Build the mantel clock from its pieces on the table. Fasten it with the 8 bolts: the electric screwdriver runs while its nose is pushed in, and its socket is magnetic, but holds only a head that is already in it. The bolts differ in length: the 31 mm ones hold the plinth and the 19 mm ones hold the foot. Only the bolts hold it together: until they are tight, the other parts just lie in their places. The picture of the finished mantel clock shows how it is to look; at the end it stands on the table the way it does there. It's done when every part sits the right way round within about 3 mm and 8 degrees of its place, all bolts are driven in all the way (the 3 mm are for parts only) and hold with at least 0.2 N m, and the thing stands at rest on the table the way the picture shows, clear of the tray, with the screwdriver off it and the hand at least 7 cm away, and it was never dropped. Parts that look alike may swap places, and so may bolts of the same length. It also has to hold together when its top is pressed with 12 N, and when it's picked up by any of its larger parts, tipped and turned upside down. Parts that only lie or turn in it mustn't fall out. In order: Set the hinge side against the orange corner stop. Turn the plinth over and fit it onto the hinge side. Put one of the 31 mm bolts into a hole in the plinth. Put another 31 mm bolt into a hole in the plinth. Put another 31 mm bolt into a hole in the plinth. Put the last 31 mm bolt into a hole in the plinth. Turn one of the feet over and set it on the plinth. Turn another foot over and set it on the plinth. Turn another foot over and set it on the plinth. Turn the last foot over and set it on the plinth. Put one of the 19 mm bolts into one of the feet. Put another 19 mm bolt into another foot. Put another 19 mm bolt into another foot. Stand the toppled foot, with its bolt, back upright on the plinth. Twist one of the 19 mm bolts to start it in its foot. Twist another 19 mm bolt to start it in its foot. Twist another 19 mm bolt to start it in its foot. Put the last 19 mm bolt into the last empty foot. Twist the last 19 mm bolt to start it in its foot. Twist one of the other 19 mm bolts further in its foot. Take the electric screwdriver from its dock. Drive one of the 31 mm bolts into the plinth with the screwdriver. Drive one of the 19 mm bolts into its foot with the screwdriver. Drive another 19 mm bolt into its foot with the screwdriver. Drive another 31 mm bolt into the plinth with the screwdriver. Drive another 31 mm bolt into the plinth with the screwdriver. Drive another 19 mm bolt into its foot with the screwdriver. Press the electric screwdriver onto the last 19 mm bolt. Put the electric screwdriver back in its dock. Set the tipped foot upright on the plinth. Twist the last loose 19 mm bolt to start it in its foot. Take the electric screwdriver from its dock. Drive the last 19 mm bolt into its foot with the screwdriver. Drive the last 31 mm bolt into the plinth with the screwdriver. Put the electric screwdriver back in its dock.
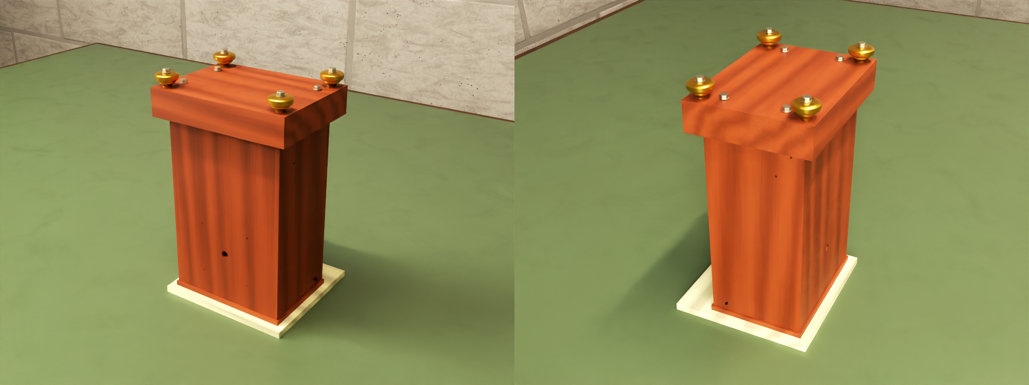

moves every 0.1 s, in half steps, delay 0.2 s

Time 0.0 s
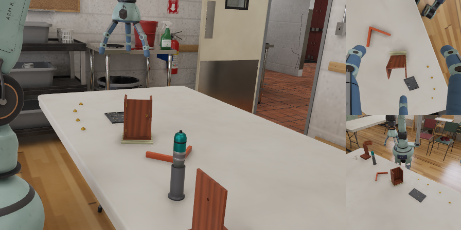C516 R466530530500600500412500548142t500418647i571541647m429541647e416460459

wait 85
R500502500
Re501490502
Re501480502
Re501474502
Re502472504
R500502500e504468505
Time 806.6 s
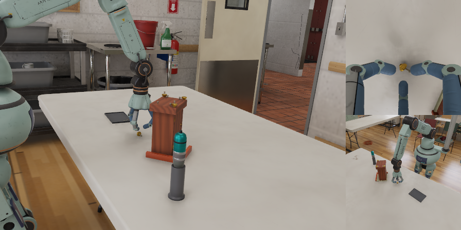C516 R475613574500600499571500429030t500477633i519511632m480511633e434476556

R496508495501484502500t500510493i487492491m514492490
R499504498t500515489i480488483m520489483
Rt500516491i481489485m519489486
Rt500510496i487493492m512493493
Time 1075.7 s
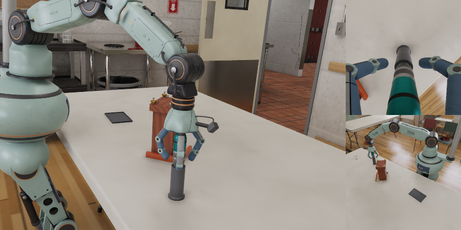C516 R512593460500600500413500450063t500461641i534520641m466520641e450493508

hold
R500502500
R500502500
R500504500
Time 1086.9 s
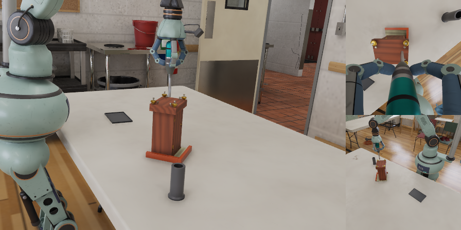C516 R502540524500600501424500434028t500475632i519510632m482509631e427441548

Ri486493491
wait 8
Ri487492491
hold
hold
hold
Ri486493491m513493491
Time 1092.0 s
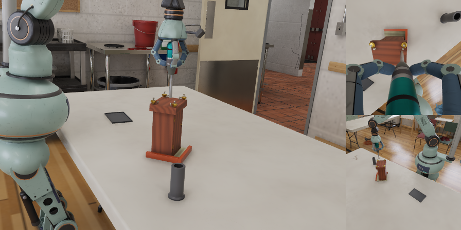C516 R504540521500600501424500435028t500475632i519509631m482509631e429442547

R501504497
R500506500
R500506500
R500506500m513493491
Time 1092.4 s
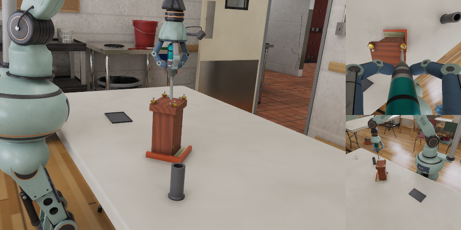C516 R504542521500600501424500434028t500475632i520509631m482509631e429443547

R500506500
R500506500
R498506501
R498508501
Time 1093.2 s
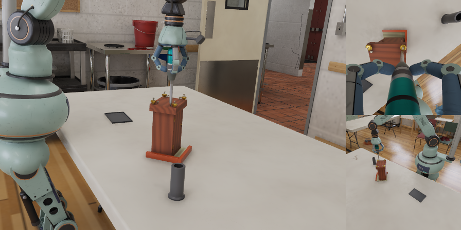C516 R504545521500600501424500434028t500475632i519509631m482508630e431444546

hold
Rt500511495i484491490m515492491
R501508502
hold
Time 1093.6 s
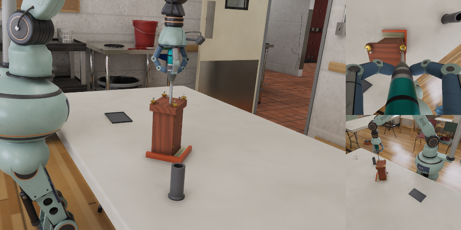C516 R504545520500600500424500434028t500475632i519509631m482509630e431444546

R500506500
hold
Ri485491490
R500508500m514492491
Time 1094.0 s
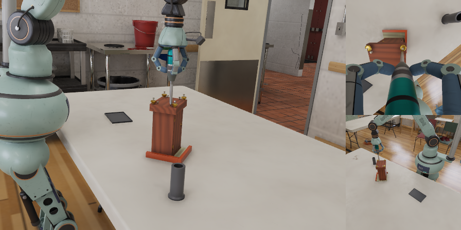C516 R504546521500600501424500434028t500475632i519509631m482508630e431444546

hold
Rt500510495
Rm514493491
R500506500
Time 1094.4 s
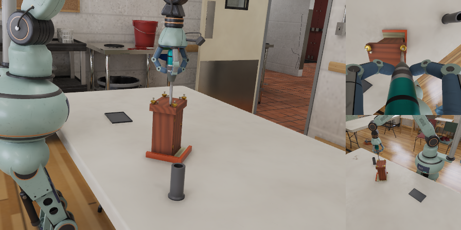C516 R504546521500600501424500434028t500475632i519509631m482508630e431444546

hold
R500506500
R500508500
hold
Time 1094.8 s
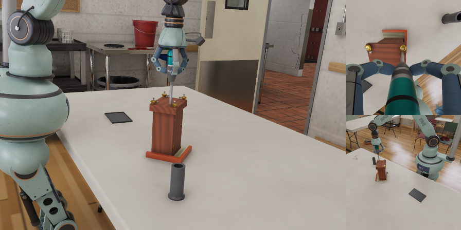C516 R504546521500600501425500434028t500475632i519509631m482508630e431444546

hold
hold
hold
hold
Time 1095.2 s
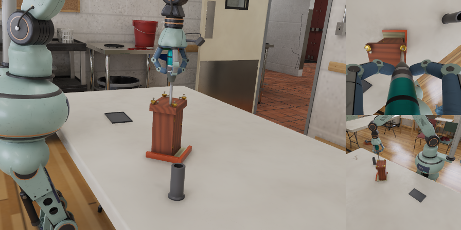C516 R504546521500600501425500434028t500475632i519509631m482508630e431444546

hold
R500506500
Rm514492491
R500508500
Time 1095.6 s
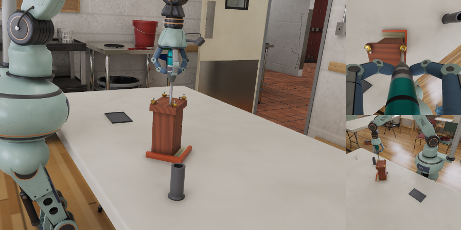C516 R504546521500600501425500434028t500475632i519509631m482508630e431444546

hold
hold
hold
hold
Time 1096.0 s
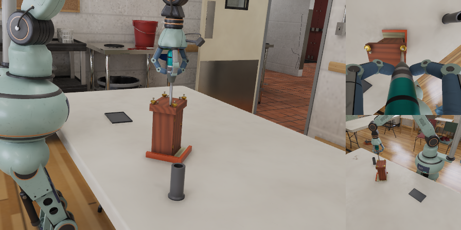C516 R504547521500600501425500434028t500475632i519509631m482508630e431444546

hold
hold
hold
hold
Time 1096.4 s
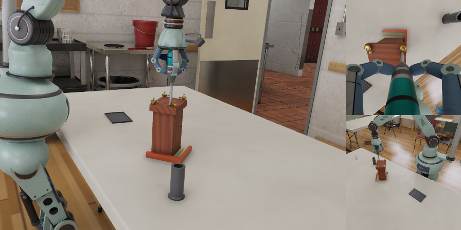C516 R504547521500600501425500434028t500475632i519509631m482508630e431444546

hold
R500506500
hold
hold
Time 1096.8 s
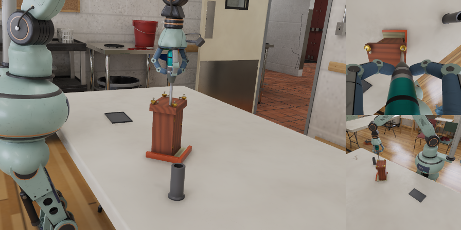C516 R504547521500600501425500434028t500475632i519509631m482508630e431444546

R500508500t500511495
hold
hold
hold
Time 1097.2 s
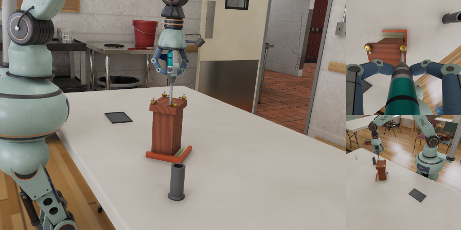C516 R504547521500600501425500434028t500475632i519509631m482508630e431444546

hold
hold
hold
hold
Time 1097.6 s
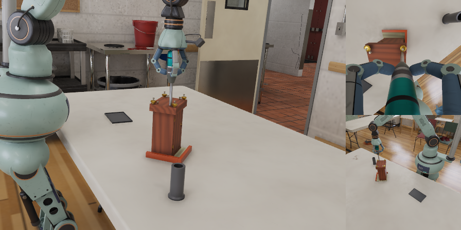C516 R504547521500600501425500434028t500475632i519509631m482508630e431444546

hold
hold
hold
hold
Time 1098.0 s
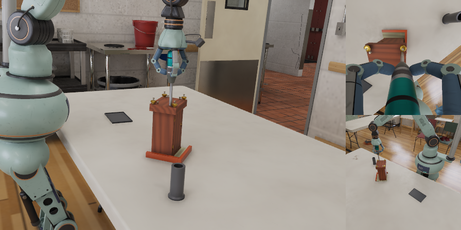C516 R504547521500600501425500434028t500475632i519509631m482508630e431444546

hold
R500506500
hold
R500506500
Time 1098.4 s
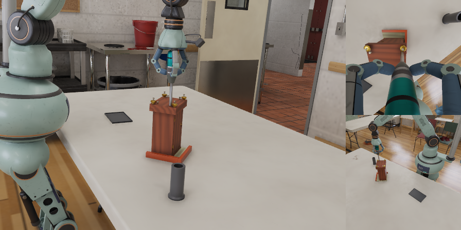C516 R504547521500600501425500434028t500475632i519509631m482508630e431444546

hold
R500506500
Ri485490490
R500506500
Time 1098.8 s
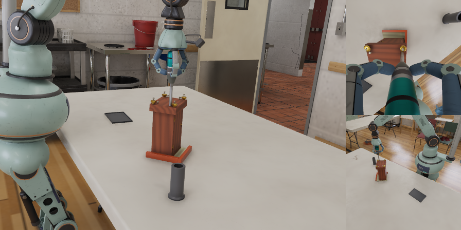C516 R504547521500600501425500434028t500475632i519509631m482508630e431444546

R500508500
hold
hold
R500504500i483495490m511489491
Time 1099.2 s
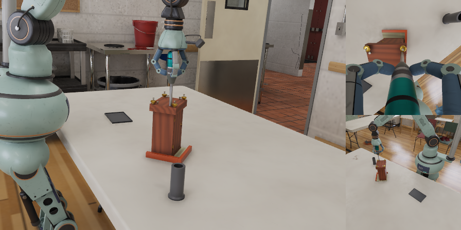C516 R504548521500600501425500434028t500475632i521505631m484511630e432444546

Rt500510495i480499490m507486492
Ri480504492m504482493
Ri480505492m504482493
Ri484502493m509484492
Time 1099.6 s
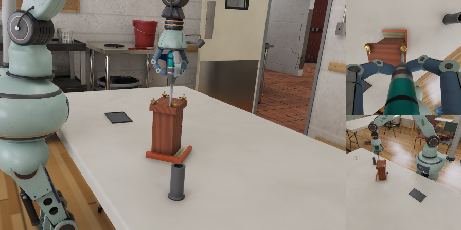C516 R504548521500600500425500434028t500475632i520503630m483513630e431444546

Rm512485491
Ri489499494
hold
Rm514486490
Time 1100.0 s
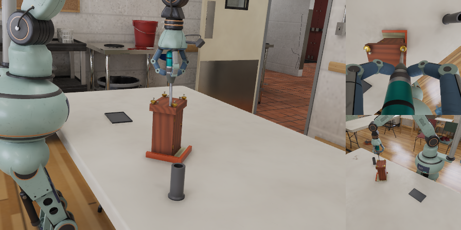C516 R504548521500600500425500434028t500475632i516506630m479510631e431444546

R499504498i489499494
R499500498502500499500
R493500490511500495500i489500495
R486504478523500488500
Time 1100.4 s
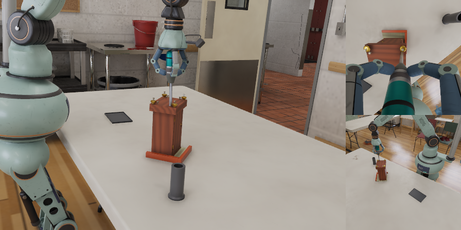C516 R504547520500600501425501434028t500475632i516506630m478510631e431444546

R480506469530500485500m515486489
R479506467534500483500
R483508470533500481500
R483508470531500482500i491499495
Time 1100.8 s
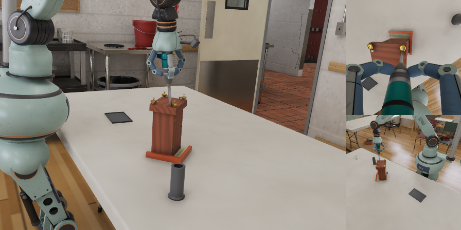C516 R501548516511597521426522437028t500475632i515507630m477509632e428443539

R488500477524500485500
R494492485514502492500
R497484499502502499500i492499496m516488489
R503476507493500505500i493499496
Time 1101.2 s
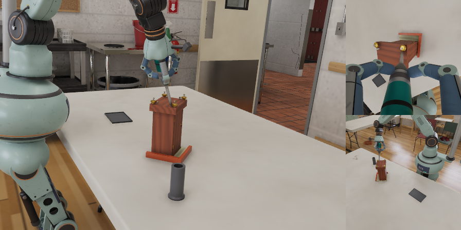C516 R499548511521590537429541442028t500475633i514508630m477508632e426445532

R506468513488500507500t500510494
R508462514484500509500
R508462518481500512500
R509470522480500513500
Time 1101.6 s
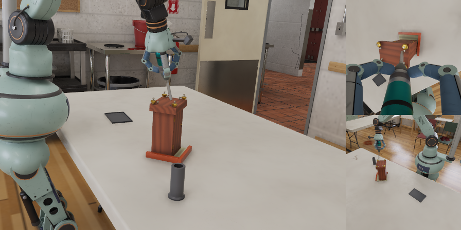C516 R500542513517594530427532440028t500475632i514508630m477508632e425442536

R511478526478500514500
R511486526476500515500i494498497
R510492524476500515500
R508494525480498513500m517489489
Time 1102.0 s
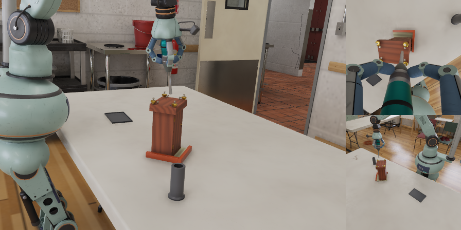C516 R501537518506599514425514436029t500475632i514508630m477508632e425441544

R507498521482498510500
R506498515486500508500
R504498509492500506500i494498497
Ri495498497
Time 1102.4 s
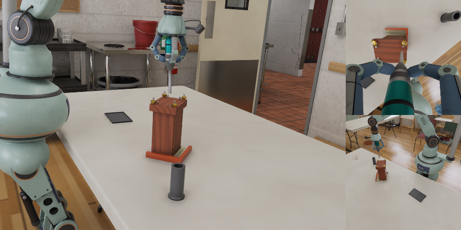C516 R503537522498600500425498434029t500475632i515508631m477508632e428441548

Rm517490488
hold
Ri495499497
hold
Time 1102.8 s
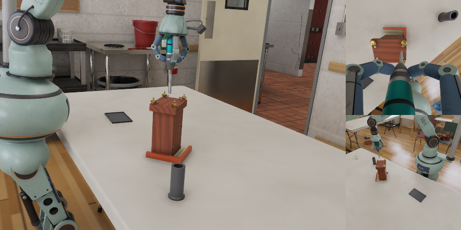C516 R503537522497600499425497434029t500475632i515508631m478509632e428442549

hold
hold
hold
hold
Rm517488488
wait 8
Ri495499498
hold
hold
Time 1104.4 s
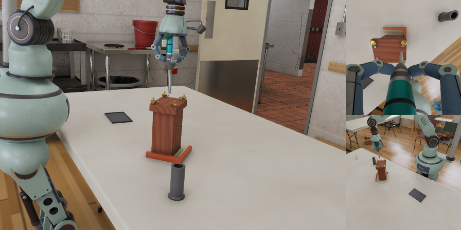C516 R503537522497600499425497434029t500475632i516508631m478509631e428442548

hold
hold
hold
Rm516488488
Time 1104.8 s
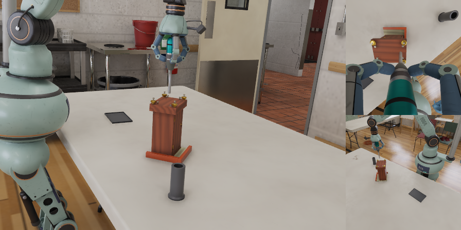C516 R503537522497600499425497434029t500475632i516508632m478509631e428442548

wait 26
R502498499
R505498496
R509500492
R514500487
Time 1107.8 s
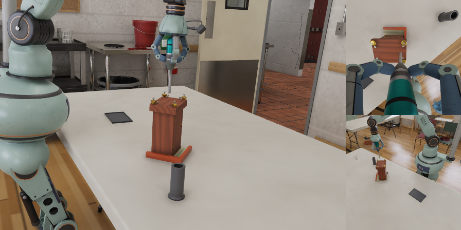C516 R503537522497600499425497434029t500475632i516508632m478509631e429442548

R515500485
R514500487
R511504491
R508504494
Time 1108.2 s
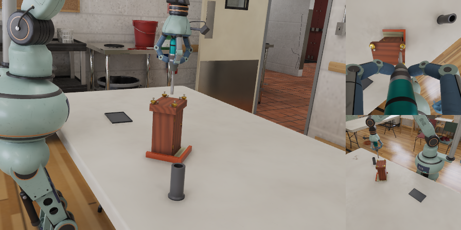C516 R506537519497600499425497434029t500475632i516508632m478509631e431444547

R503504497
R499506498
R498506501
R500506500
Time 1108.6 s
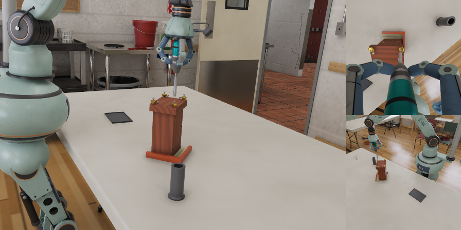C516 R508538518497600499425497434029t500475632i516508632m478509631e433445546

R500506500i494499497
R500506500t500510495
R500506500
R500506500
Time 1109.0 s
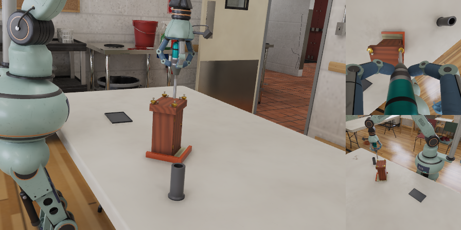C516 R508540518497600499425497434029t500475632i516508632m478509631e433446546

R500508500
R500508500m516489488
R499510503
hold
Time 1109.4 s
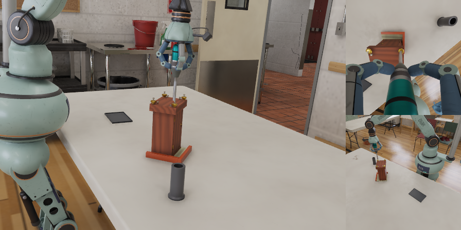C516 R508542518497600499425497434029t500475632i516508631m478509631e434446546

R500506500t500510494m516488488
Rt500511494i493498496m517488487
R499508498i492498496
Rt500512494m518487486
